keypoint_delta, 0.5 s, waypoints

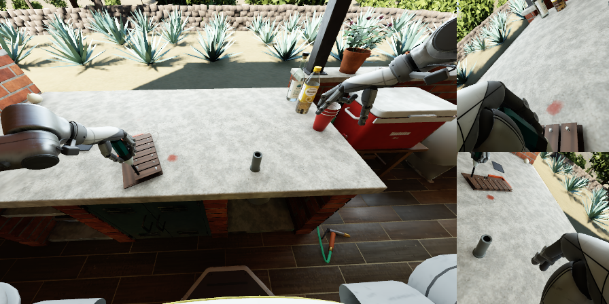R 356 269 421, 0 100 0, -79 0 61, 104, tips 9 -10 133, 26 112 135, 7 112 136, -11 43 71. L -370 404 373, 0 100 4, -49 3 -87, 25, tips 15 -29 134, 26 -69 135, 7 -72 135, -11 -67 131. Base. Camera 550, 0 72 70, 100 0 0

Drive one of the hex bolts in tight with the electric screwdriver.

R500500500496500503503500498t500500501i500500500m500500500r500500499 L500504500507499512493500487t493476492i498511497m500512495r500500500 B500500500
